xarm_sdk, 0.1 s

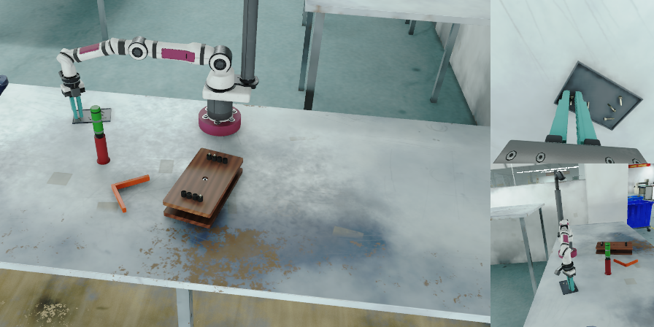R 54 -564 19, 5 4 -100, -64 77 0, 10. Camera 1758 244 1191, -79 -6 -62, -11 99 4
arm.set_servo_cartesian([54.0, -563.5, 19.3, -179.9, 4.0, -140.1])
arm.set_gripper_position(107)

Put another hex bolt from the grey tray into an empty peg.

arm.set_servo_cartesian([54.1, -564.5, 15.3, -179.8, 3.8, -140.1])
